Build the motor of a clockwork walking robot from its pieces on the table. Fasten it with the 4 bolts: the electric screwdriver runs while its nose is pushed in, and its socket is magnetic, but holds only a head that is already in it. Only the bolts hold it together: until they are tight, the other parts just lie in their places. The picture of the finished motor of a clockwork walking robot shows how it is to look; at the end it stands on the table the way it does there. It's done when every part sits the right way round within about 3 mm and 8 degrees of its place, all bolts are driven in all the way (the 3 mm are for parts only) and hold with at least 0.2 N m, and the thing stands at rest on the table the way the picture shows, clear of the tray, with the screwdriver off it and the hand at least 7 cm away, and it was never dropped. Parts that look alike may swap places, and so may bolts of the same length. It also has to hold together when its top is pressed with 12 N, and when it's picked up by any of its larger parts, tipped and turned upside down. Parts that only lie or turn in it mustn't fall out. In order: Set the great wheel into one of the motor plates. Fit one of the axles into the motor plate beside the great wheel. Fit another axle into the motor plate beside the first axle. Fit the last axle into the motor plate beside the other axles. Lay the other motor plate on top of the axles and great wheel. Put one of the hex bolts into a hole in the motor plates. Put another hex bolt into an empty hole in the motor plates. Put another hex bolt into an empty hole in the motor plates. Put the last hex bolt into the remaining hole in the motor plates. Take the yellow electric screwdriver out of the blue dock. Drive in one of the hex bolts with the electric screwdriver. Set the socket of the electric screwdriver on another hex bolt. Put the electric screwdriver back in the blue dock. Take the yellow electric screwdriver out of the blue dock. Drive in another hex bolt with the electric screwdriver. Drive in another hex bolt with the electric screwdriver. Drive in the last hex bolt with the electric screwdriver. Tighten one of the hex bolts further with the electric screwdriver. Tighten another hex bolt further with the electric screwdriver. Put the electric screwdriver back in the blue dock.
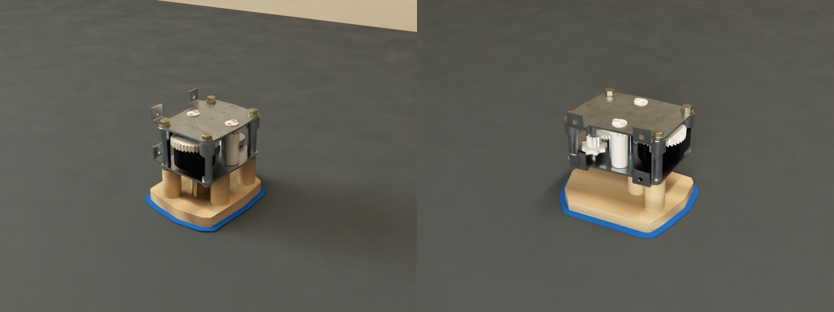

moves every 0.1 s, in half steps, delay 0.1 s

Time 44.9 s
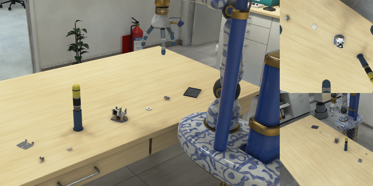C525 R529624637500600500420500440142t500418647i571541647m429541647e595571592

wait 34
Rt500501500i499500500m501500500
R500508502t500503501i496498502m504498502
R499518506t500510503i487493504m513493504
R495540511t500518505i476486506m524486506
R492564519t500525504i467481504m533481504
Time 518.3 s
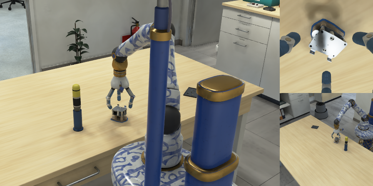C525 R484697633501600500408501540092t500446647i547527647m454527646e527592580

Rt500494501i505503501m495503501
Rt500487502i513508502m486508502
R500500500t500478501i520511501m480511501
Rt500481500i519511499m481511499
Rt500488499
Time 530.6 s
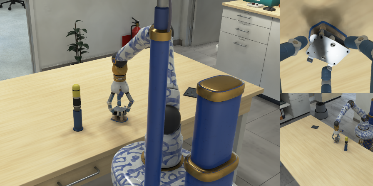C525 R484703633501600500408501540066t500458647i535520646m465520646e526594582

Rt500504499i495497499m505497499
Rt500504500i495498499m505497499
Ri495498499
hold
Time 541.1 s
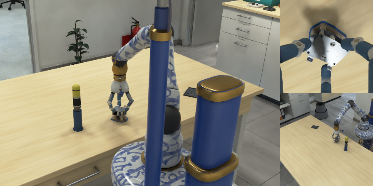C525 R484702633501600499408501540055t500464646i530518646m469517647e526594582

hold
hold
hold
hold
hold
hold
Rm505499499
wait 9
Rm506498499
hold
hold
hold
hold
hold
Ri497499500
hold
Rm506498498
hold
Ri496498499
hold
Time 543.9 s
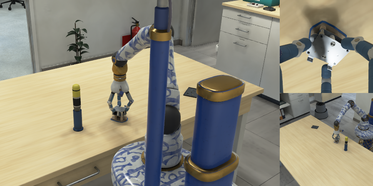C525 R484702634501600500408501540055t500464646i531517646m470517646e526594582

hold
Ri496499499
R498500500
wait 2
Ri496500500
R498502500
R498504500
Rm505499499
R500504500
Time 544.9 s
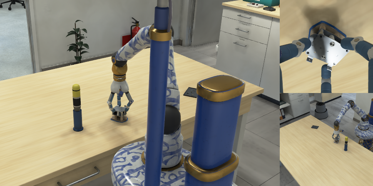C525 R483703633501600500408501540055t500464646i531517646m469517646e526594582

hold
hold
hold
hold
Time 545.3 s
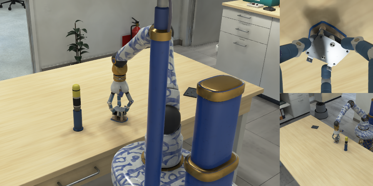C525 R484703633501600499408501540055t500464646i531517647m469517646e526594582

hold
hold
Rm506499499
hold
Rt500502500i495499499
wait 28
Ri495500499
hold
hold
hold
hold
hold
hold
Ri495499499
hold
hold
hold
hold
Rm506500499
hold
hold
hold
hold
R500502500
hold
hold
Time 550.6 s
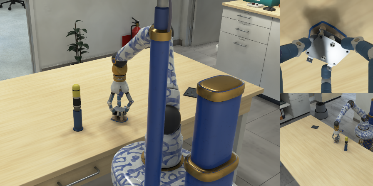C525 R484703633501600500408501540055t500464646i531517646m469518646e526594582

hold
hold
hold
hold
hold
Rm505499499
hold
hold
Rm506499499
hold
hold
hold
hold
hold
hold
hold
hold
hold
hold
hold
hold
hold
Ri495500499
hold
hold
hold
hold
hold
hold
hold
hold
Ri495499499
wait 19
Rt500501499i497499499m504500499
Rt500501500i499500500m501500500
R500500500t500499500i501500500m499500500
Rt500498500i501501500m499501500
Rt500498500i502501500m498501500
Rt500498500
Rt500497500i503502500m497502500
Ri503503500m497502500
Rt500498500
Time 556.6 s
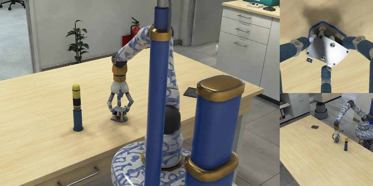C525 R484703633501600500408501540061t500461646i533518646m466519646e526594582

hold
Rt500496500i504502500m497503500
hold
hold
hold
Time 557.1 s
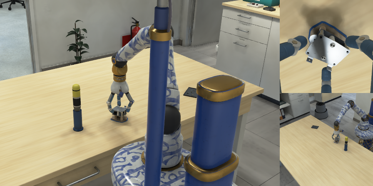C525 R484703633501600500408501540071t500456646i538522646m463522646e526594582

R500496500
R500488500
R500480500500498500500
R502476500500488500500
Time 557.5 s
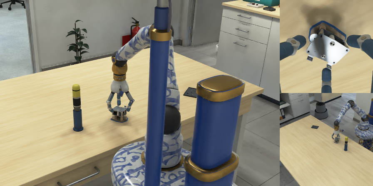C525 R484702633501600500408501540073t500455646i539522646m462523646e526594582

R504478499500476500500
R504486499500460500500
R507494497500446500500
R507498497498440500500
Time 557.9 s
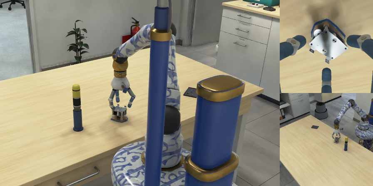C525 R484698633501600500402501518073t500455646i539522646m462523646e528592580

R507498497498438500500
R506500499500436500500
R508500500500436500500
R509500498500438500500e527508508
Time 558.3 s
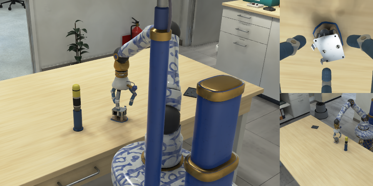C525 R486698633501600500404501471073t500455646i539522646m462523646e532593581

R509500498500438500500
R509500498500438500500
R506498499500440500500
R506500499500446502500
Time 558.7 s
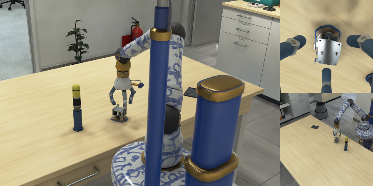C525 R488698632501600500428501431073t500455646i539522646m462523646e537595583

R507500497500456502500
R504500499500470500500
R502498498500482498500
hold
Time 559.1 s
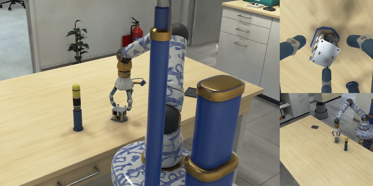C525 R489698632500600500451500413073t500455646i539522646m462523646e541596584

R500500500
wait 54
Rt500499501m499500501
Rt500492502i507504502m493504502
Rt500480503i518510503m482510503
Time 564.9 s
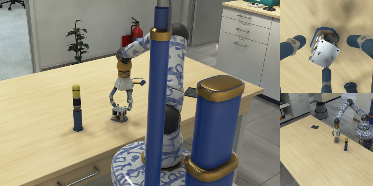C525 R489698632501600500452500412074t500455646i539522646m461523646e541596584

Rt500468501i526515501m474515501
Rt500474499i525515498m475514498
Rt500485498
Rt500491498m492504498
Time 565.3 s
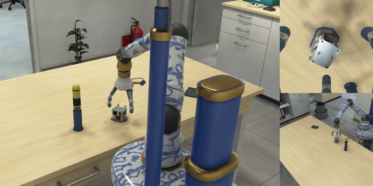C525 R489698632501600500452500412131t500425649i563536649m437537649e541596584

hold
Rt500497499
Rt500501500
hold
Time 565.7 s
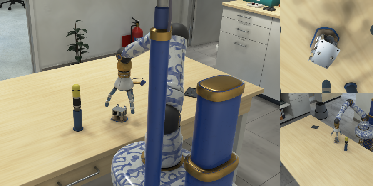C525 R489698632501600500452500412142t500417647i570541647m429541647e541596584

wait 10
R500496500
R500488500
R500482500
R500482500
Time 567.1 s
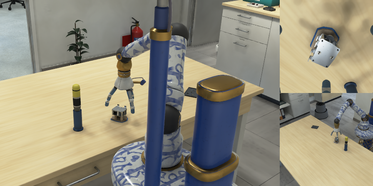C525 R489697632501600500452500412142t500418647i570541647m429541647e541596583

R500486500
hold
hold
hold
